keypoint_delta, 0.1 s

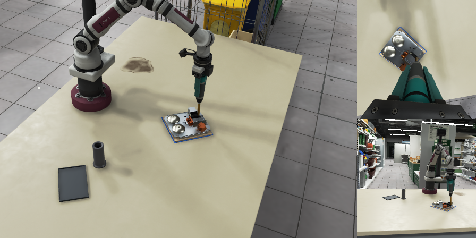R 147 901 1259, 4 100 8, 54 -10 84, 33. Camera 1820, 4 64 77, 100 -7 0

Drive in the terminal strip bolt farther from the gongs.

R494515489527495553491497497
